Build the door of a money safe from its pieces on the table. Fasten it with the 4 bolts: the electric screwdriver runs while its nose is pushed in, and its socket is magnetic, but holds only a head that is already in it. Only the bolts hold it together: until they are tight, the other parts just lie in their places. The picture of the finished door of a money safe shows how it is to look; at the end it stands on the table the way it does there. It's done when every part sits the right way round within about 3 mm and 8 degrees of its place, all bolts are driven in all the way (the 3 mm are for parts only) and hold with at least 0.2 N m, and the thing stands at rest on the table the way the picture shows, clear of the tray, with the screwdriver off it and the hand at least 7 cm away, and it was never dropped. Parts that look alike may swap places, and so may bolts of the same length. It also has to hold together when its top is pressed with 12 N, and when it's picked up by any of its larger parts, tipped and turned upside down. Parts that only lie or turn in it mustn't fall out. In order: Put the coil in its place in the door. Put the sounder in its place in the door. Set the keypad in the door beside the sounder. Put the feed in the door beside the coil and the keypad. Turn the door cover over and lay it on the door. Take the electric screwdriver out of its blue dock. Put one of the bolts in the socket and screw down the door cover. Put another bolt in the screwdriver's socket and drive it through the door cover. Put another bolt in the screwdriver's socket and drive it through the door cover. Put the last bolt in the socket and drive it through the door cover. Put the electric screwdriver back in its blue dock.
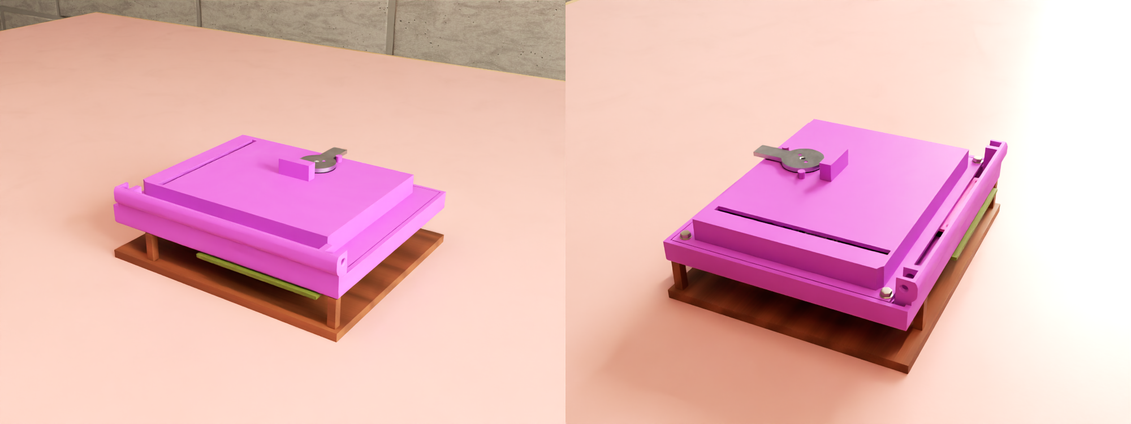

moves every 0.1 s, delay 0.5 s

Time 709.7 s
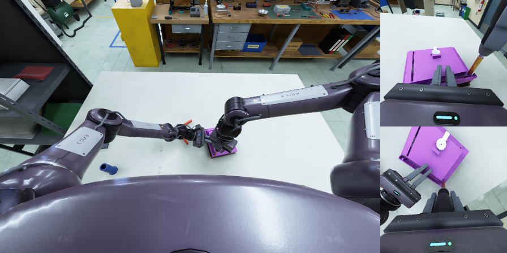C559 R534652306500600500580500440034e598547300 L535673325591541492491501400009e429586301 E500560

R500505499 L497508498
hold
hold
hold
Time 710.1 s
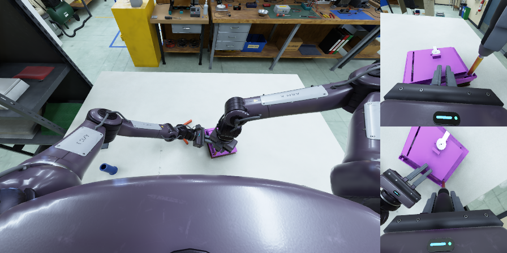C559 R534652306500600500580500440034e598547300 L535673325591541492491501400009e429586301 E500560

hold
Re522579470 Le493512493
hold
hold
